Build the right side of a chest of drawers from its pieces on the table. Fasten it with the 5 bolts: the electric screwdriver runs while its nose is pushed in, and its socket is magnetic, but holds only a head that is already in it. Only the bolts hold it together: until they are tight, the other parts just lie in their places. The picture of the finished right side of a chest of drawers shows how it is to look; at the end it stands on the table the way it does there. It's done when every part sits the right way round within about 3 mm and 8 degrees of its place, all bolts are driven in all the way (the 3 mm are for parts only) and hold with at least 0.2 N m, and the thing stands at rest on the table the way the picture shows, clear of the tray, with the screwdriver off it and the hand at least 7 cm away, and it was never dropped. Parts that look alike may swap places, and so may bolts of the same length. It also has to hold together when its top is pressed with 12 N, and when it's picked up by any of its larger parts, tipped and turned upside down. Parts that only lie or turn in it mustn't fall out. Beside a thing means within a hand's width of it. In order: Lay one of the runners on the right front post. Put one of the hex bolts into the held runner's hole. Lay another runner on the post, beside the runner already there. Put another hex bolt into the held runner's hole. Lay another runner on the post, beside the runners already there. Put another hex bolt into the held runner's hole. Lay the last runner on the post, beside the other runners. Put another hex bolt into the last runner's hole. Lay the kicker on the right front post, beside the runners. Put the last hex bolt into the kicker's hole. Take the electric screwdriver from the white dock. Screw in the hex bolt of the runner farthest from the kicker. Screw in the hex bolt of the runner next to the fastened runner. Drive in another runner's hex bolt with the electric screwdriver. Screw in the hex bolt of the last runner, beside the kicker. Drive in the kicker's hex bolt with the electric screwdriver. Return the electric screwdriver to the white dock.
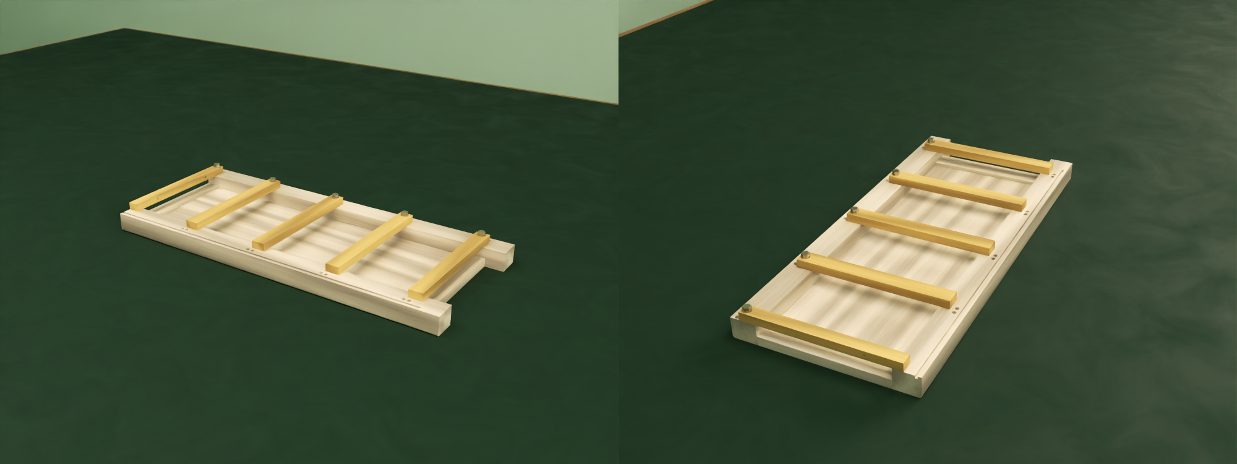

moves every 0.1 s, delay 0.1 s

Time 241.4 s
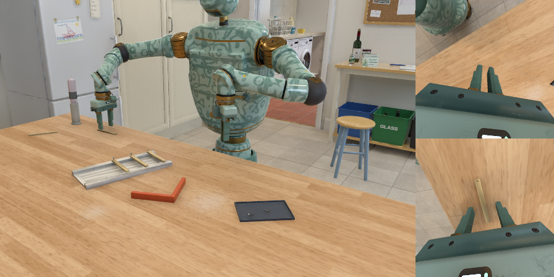C520 R387625636500600500445500416048e395551706 L516609552501600500524500403013e587563545

R505508498500501501480
R506509497
R506509497499501500497
R505506498
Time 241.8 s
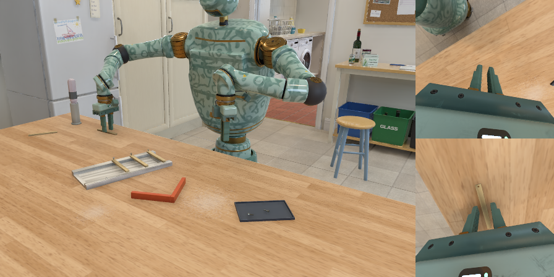C520 R390629635500600500445500417024e395552704 L516609552501600500524500403013e587563545

R503503500500500500495
R502502500
R501502500
R500502500
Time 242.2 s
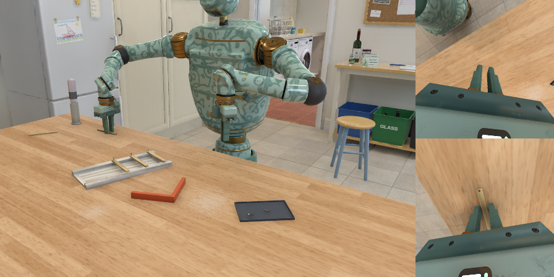C520 R391631635500600500444500417019e395553704 L516609552500600500524500403013e587563545

hold
hold
R500500500500500500495
hold
hold
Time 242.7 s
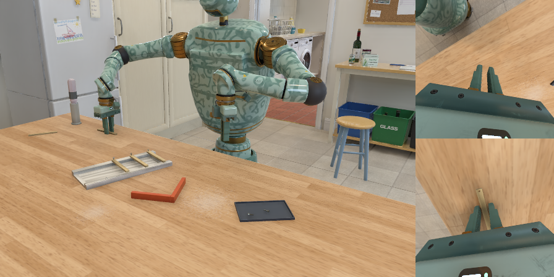C520 R391631635500600500444500417014e395553703 L516609552501600500524500403013e587563545

R500501501
R500501501500500500486
hold
hold
